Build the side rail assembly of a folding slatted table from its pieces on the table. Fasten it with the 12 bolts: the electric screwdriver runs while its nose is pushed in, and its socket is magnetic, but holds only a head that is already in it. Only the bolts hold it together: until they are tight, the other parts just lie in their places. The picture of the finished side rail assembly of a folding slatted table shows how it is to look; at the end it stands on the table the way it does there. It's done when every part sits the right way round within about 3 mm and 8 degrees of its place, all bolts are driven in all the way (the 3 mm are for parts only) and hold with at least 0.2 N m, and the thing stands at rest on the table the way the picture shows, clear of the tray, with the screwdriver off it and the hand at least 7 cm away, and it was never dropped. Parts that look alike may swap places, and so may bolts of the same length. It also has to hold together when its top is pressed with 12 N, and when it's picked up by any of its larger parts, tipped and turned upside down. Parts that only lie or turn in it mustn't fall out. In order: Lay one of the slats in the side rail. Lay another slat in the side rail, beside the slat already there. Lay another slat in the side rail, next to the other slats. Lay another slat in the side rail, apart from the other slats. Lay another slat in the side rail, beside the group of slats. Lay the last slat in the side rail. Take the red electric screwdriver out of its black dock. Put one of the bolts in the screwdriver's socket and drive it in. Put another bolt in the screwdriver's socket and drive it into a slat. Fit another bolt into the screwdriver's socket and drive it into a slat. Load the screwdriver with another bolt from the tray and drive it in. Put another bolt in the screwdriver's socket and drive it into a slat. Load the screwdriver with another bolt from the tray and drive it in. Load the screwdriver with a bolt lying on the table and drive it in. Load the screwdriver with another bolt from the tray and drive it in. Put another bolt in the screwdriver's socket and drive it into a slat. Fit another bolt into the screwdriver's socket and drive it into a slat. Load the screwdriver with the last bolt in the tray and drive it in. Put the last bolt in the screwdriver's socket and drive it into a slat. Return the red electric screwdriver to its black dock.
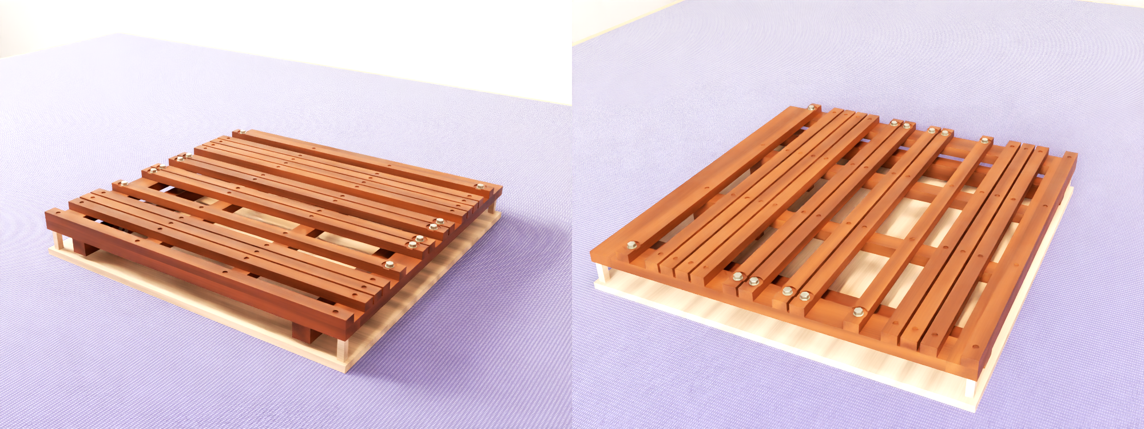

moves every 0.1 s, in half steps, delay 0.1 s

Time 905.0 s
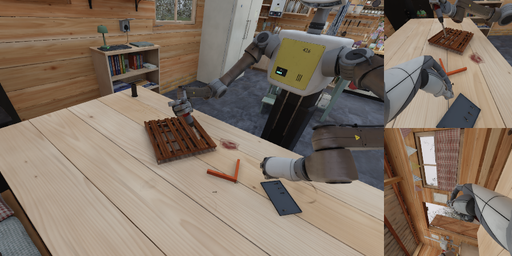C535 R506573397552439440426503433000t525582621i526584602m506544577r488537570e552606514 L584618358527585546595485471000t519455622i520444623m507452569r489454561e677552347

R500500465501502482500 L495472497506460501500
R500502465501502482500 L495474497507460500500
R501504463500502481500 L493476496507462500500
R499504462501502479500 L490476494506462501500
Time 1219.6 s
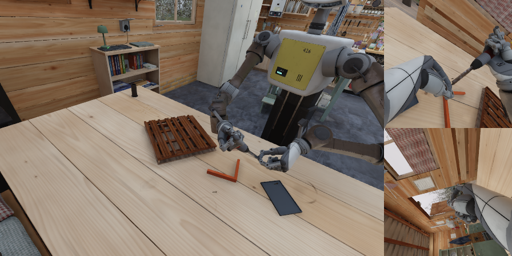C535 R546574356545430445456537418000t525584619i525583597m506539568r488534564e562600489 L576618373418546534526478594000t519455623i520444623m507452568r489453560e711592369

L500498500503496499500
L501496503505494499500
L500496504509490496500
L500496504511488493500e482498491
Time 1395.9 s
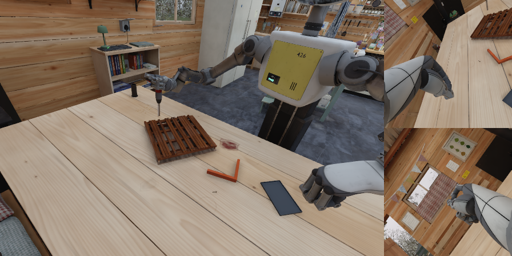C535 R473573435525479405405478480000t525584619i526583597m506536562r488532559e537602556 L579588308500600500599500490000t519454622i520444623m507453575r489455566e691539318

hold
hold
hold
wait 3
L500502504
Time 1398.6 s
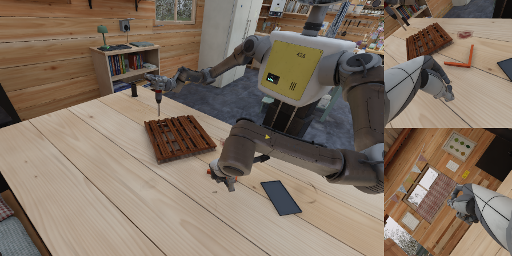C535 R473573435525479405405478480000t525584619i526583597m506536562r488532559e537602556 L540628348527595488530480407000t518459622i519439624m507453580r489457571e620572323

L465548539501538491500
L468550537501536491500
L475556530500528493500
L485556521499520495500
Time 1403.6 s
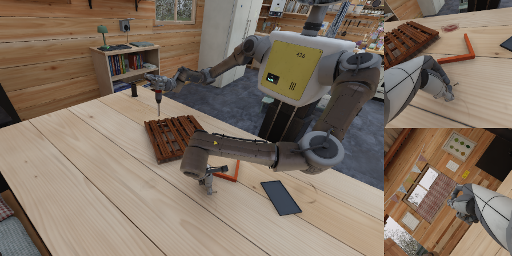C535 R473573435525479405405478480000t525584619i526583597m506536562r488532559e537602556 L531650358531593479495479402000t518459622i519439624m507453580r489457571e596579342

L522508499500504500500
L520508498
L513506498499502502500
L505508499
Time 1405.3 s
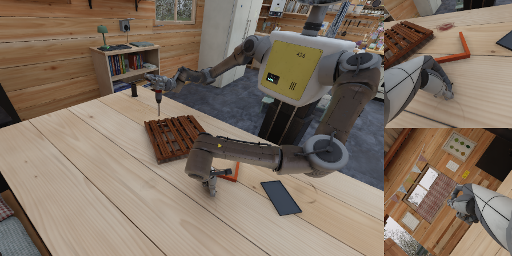C535 R473573435525479405405478480000t525584619i526583597m506536562r488532559e537602556 L534653358530593477493479403000t519456622i520444623m507453578r489457570e599581341

Lm500500497r500500497
Lm500500497r500500497
L504500498m500500497r500500497
L505496496m500500497r500500497
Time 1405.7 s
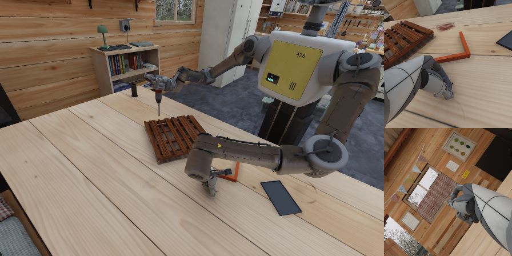C535 R473573435525479405405478480000t525584619i526583597m506536562r488532559e537602556 L534653358530593477493479403000t519455622i520443623m507453574r489456566e598581341

L504490498m500500497r500499497
L504484500m500500497
L503480502m500499497r500499498
R504496500 L503480499r500499498
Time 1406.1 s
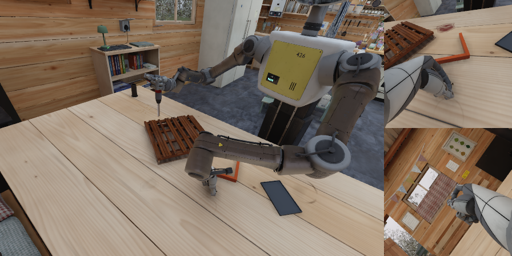C535 R473573435525479405405478480000t525584619i526583597m506536562r488532559e537602556 L535651357530593477493478403000t519455622i520443623m507453571r489456563e599580340

L503482499
L503486499r500499499
Lm500500499
hold
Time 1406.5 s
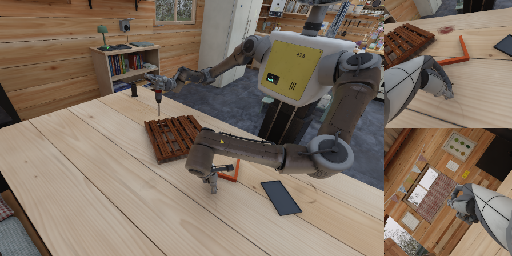C535 R473573435525479405405478480000t525584619i526583597m506536562r488532559e537602556 L535648357530593477493478403000t519455622i520443623m507452569r489454561e599579339

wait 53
Lt502496498
Lt502496498
Lt502496498
Lt502496498
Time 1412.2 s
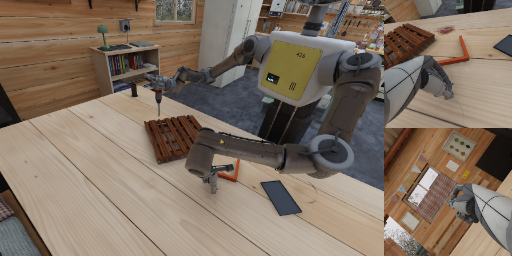C535 R473573435525479405405478480000t525584619i526583597m506536562r488532559e537602556 L535648357530593477493478403000t519455622i520443623m507452568r489454561e599579339

Lt502496498
R504498493 L501494494501494498500t502496498
R505498484 L500486484501486498500t502496498e496486495
R506498474501498498500 L498480476502476497500t502496498
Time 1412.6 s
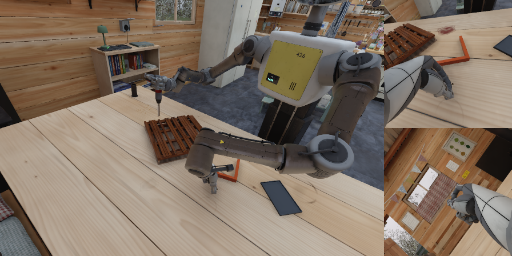C535 R473573434525479405405478480000t525584619i526583597m506536562r488532559e536602556 L535648357531593478494479402000t519455622i520444623m507452568r489454561e599579339

R506498466498498496500 L499482474500466496500t502496498
R504502458497496493500 L500486477501462494500t502496498
R505504452496494488500 L501486479501462494500t502496498
R506502450495494485500 L501486482503462495500t502495498
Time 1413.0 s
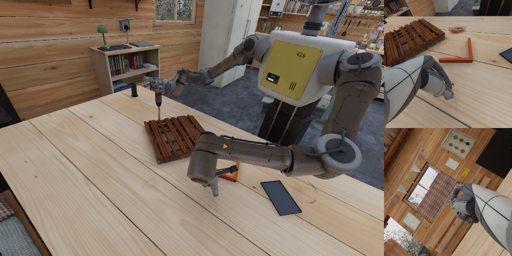C535 R474574426527476407404481478000t525584619i526583597m506536562r488532559e532602550 L534644352539591488518479404000t519456622i520444623m507452568r489454561e602576336

R505502449493492484500 L501486482503460495500t502495498
R506500448491490483500 L502486480503460495500t502495498
R506500448492490481500 L501486479503462495500t502496498i500505497
R503500448492492481500 L501488482503462495500t502496498
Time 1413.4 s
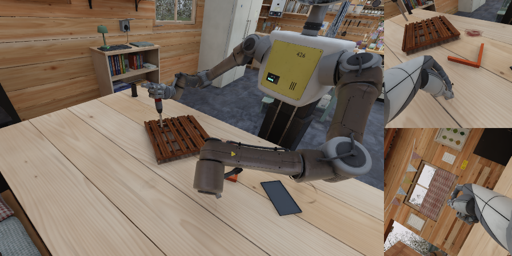C535 R474575417529467410404491473000t525584619i526583597m506536562r488532559e529604543 L534642349544590500542480411000t519456622i520444623m507452568r489454561e605576333

R503502448492492481500 L501486482503460495500t502495499
R503502448492492481500 L501486482505462496500t502495499i501504498
R503500448491490483500 L501486479505462499500t502495499
R503500448491490483500 L502488480505462499500t502496498e526498483
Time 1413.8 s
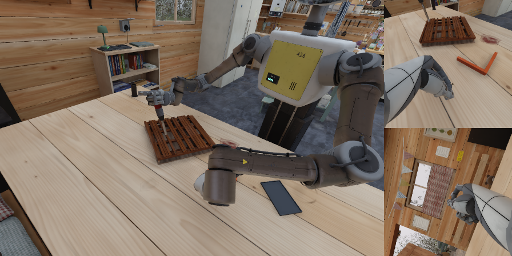C535 R474575405529456415406503466000t525584619i526583597m506536562r488532559e527608529 L534639345545588517566480428000t519455623i520444623m507452568r489454561e612577330

R503500448492492481500 L504486481505460496500t502496498i501505497
R505502449492492481500 L504486481505460496500t502496498
R502502450492492481500 L504486481505462499500t502496498
R502500450492492481500 L503486483507462500500t502496498
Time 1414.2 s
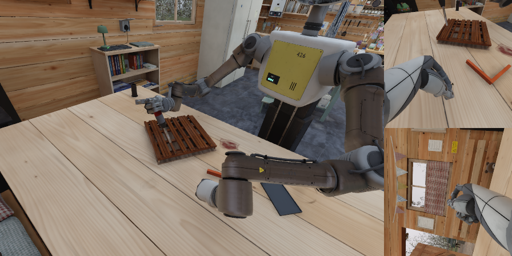C535 R475576394528446421410513459000t525584619i526583597m506536562r488532559e527611517 L533636341540586533584480449000t519455622i520444623m507452568r489454561e620577326

R502500450492492481500 L503488483507460500500t502496498
R503500448492490481500 L503486483505460499500t502496498
R503500448492490481500 L505488484505462499500t502496499
R503500448492492481500 L506486482507462500500t502496499
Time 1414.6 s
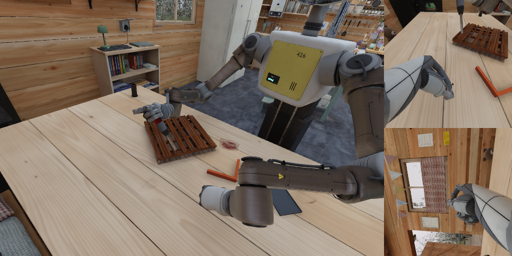C535 R475576384526439426414521453000t525584619i526583597m506536562r488532559e528613508 L533634338531584545594481471000t519456622i520444623m507452568r489454561e627577324

R502500450492492481500e508504435 L505486484507462500500t502496499
R502500450491492480500e510502433 L505486484506460501500t502496498
R502500450491492480500e508498435 L502486485506460501500t502496498
R504502451492492481500e508496435 L504486486508462502500t502496498
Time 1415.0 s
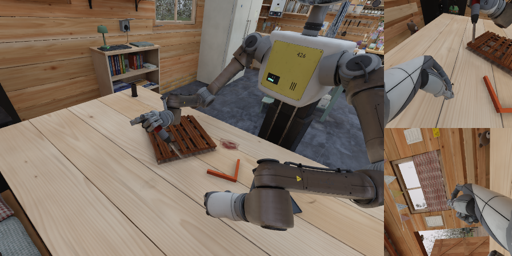C535 R474576372521429433422529444000t525584619i526583597m506536562r488532559e531614491 L534631334514581557598482502000t519456622i520444623m507452568r489454561e639578321

R505500449492492481500e508492435 L504486486505462503500t502496499
R505500449491492480500e510490436 L505488487505460503500t502496499
R506500450491490480500 L505486487507460504500t502496499e539502498
R510504452491490480500 L504486489507462504500t502496498
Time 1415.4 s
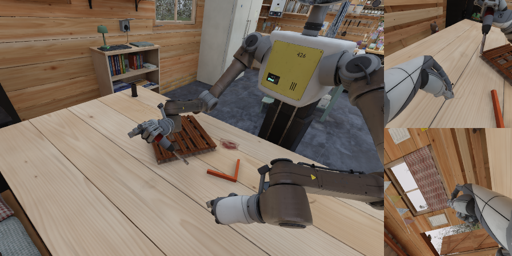C535 R475577360516422439431535437000t525584619i526583597m506536562r488532559e535613478 L533629331495578562594483529000t519455622i520444623m507452568r489454561e649579320

R512504453492492481500 L503486488505462503500t502496498
R518508455492492481500 L504488489505460503500t502496498
R525510459493492484500e521492450 L504486489504460505500t502496499
R532512466496494488500 L504488489504462505500t502496499
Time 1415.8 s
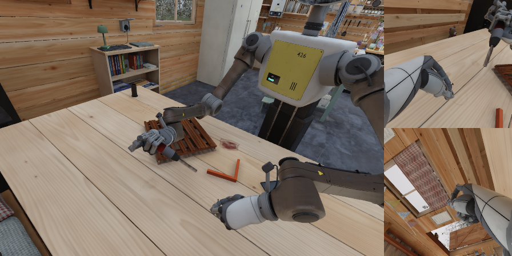C535 R478579350510417445440539430000t525584619i526583597m506536562r488532559e540611467 L533626327476575561582483554000t519456622i520444623m507452568r489454561e657582322

R534512478498498492500 L503488490504462505500t502496499
R533512487499500495500e520504486 L502486492503460507500t502496498
R531512495e509504496 L503486490503460507500t502496498
R523508500 L502486489504466505500t502496498
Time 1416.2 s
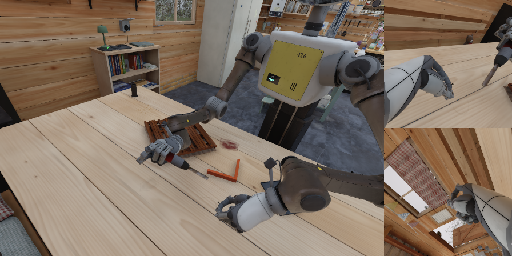C535 R484582346506415447443540428000t525584619i526583597m506536562r488532559e544612464 L533623324459573554567484572000t519455622i520444623m507452568r489454561e661588325

R515504502e498500499 L499488490502476504500t502496499
R511500502 L500490493501486503500t502496499
R506500501 L500492496499490502500t502496499
R506498501 L500492496t502496498
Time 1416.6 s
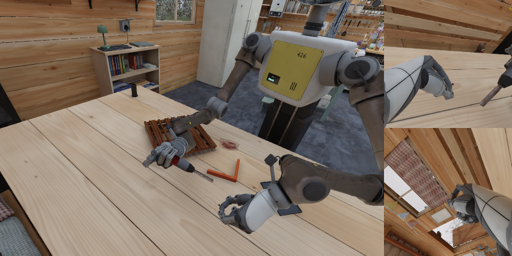C535 R488584345506415447443541428000t525584619i526583597m506536562r488532559e545613465 L533621321446570546552484584000t519455623i520444623m507452568r489454561e662594330

L501494498500498500500t502496498
R503498502 L500496500t502496498
Lt502496499
L501496503t502496499
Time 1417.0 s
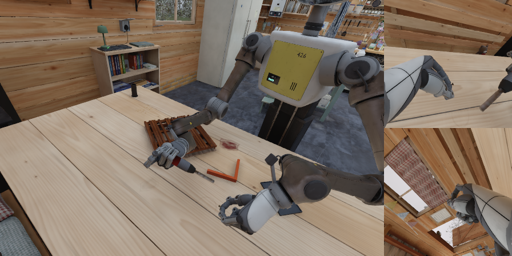C535 R488584345506415447443541428000t525584619i526583597m506536562r488532559e546614465 L533620320445570545551484585000t519455622i520444623m507452568r489454561e661594330

Lt502496499
Lt502496498
Lt502496498
R501496503499500497500 Lt502496498
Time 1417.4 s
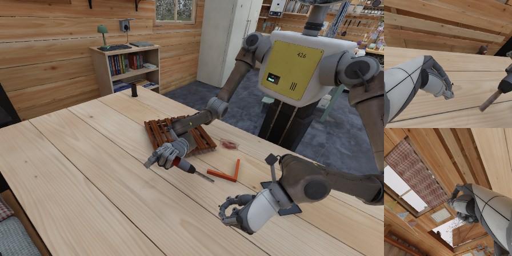C535 R488584345506415447443541428000t525584619i526583597m506536562r488532559e546614465 L533620320445570545551484585000t519455622i520444623m507452568r489454561e661594330

Lt502496499
Lt502496499
Lt502496499
Lt502496498
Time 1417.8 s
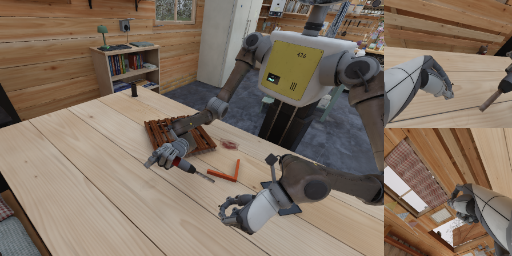C535 R488584345506415447444541428000t525584619i526583597m506536562r488532559e546614464 L533620320445570545551484585000t519455623i520444623m507452568r489454561e661594330

Lt502496498
Lt502496498
Lt502496498
Lt502496499
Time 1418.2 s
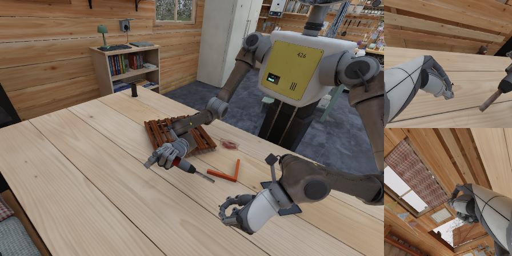C535 R488584345506415447444541428000t525584619i526583597m506536562r488532559e546614464 L533620320445570545551484585000t519455622i520444623m507452568r489454561e661594330

Lt502496499
Lt502496499
Lt502496498
Lt502496498
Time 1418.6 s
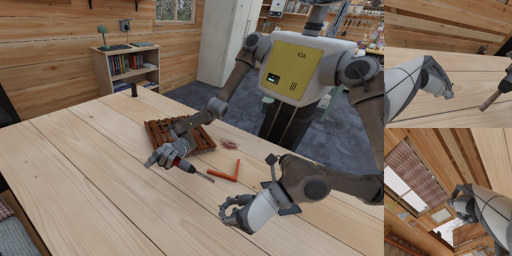C535 R488584345506415447444541428000t525584619i526583597m506536562r488532559e546614464 L533620320445570545551484585000t519455623i520444623m507452568r489454561e661594330

Lt502496498
Lt502496499
Lt502496499
Lt502496499
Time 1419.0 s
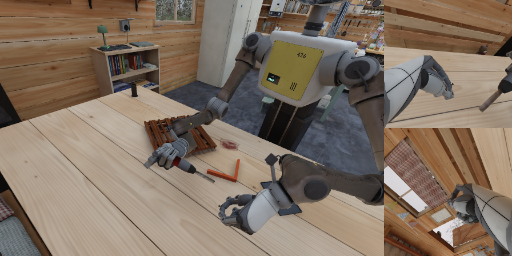C535 R488584345506415447444541428000t525584619i526583597m506536562r488532559e546614464 L533620320445570545551484585000t519455623i520444623m507452568r489454561e661594330

Lt502496498
L501498510t502496498
L503500518t502496498
L504502528t502496498
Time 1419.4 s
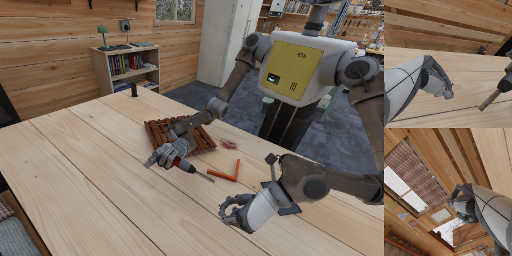C535 R488584345506415447444541428000t525584619i526583597m506536562r488532559e546614464 L533620322445570545551484585000t519455622i520444623m507452568r489454561e662595330

L505502535499500502500t502496499
L505502543499502502500t502496499
L505504547t502496499
L505504550t502496498
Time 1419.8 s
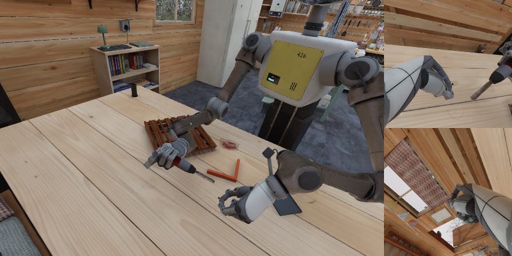C535 R488584345506415447444541428000t525584619i526583597m506536562r488532559e546614464 L534621329445570545551485585000t519455623i520444623m507452568r489454561e662598332

L503504549t502496498
L503502546499502502500t502496498
L501502540t502496499
L500502535t502496499
